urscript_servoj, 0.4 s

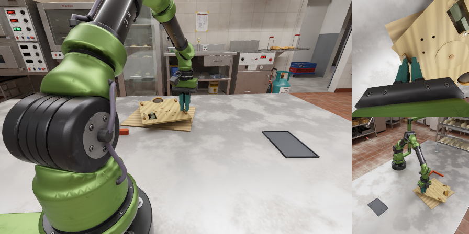R joints 16 42 -7 83 -12 64 -23, 465 -177 56, 0 0 -100, 34 94 0, 11. Camera -174 -122 314, 90 -2 -43, -3 -100 -1
servoj([0.2765, 0.7305, -0.1296, 1.4538, -0.2038, 1.1254, -0.3937])
rq_move(225)

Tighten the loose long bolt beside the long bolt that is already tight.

servoj([0.3056, 0.7296, -0.0806, 1.4471, -0.2448, 1.1285, -0.5707])
